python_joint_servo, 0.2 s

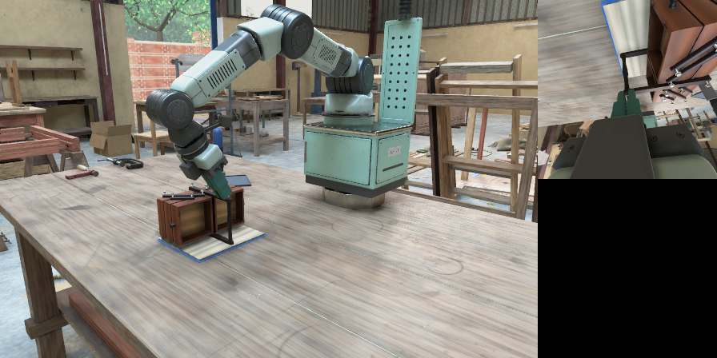R joints -12 69 -20 59 17 88 -9, 515 -4 139, -54 -1 -84, 2 -100 -1, 6. Camera 1030 668 389, -68 -69 -26, -71 70 -1
arm.servo_j([-0.207, 1.197, -0.357, 1.031, 0.304, 1.535, -0.159])
arm.gripper.move(0.006)

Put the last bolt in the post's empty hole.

arm.servo_j([-0.207, 1.198, -0.356, 1.036, 0.304, 1.529, -0.161])
arm.gripper.move(0.004)
